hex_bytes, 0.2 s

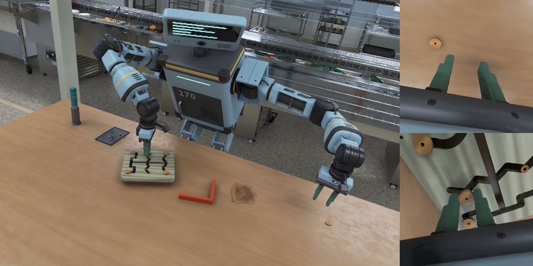R -148 769 1145, 0 100 0, -9 0 -100, 23. L 528 735 877, -13 99 6, -90 -14 42, 38. Base. Camera 838, 5 50 87, 99 -11 0

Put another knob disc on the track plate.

800800800800800800DD67A56448DC8F37F07FDA78800800800
